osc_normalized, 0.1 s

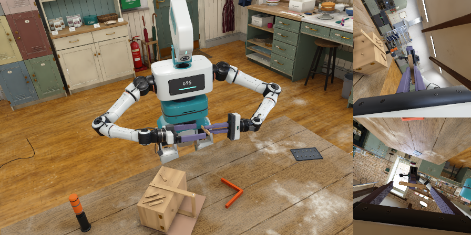R 431 -33 1074, 0 99 -11, -97 -3 -24, 128. L 429 11 1069, 0 -99 12, -24 11 96, 12. Base. Camera 1455 -338 1854, -82 16 -55, 25 97 -8

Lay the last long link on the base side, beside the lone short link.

[-0.007, 0.035, -0.006, 0.000, 0.000, 0.000, -1.00, 0.000, 0.000, 0.000, 0.000, 0.000, 0.000, 0.99, 0.000, 0.000, 0.000]
